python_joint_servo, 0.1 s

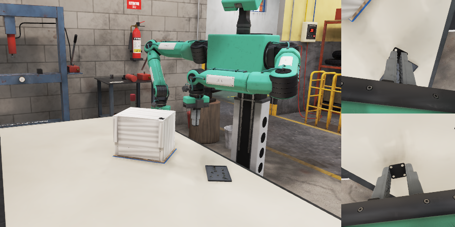R joints 65 96 -121 136 -135 53 29, 222 -424 37, 0 0 -100, 43 -90 0, 26. L joints 78 21 -90 110 78 -89 -30, 471 5 184, 0 0 -100, -87 49 0, 5. Torso joints 681. Base. Camera 1601 790 559, -75 -62 -24, -64 77 2
right.servo_j([1.141, 1.675, -2.113, 2.369, -2.352, 0.919, 0.510])
right.gripper.move(0.026)
left.servo_j([1.355, 0.372, -1.571, 1.921, 1.359, -1.560, -0.532])
left.gripper.move(0.005)
torso.move(0.681)
base.move(0.000, 0.000, 0.000)

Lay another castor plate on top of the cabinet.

right.servo_j([1.145, 1.685, -2.106, 2.378, -2.343, 0.927, 0.501])
right.gripper.move(0.019)
left.servo_j([1.402, 0.254, -1.567, 1.874, 1.404, -1.570, -0.559])
left.gripper.move(0.000)
torso.move(0.677)
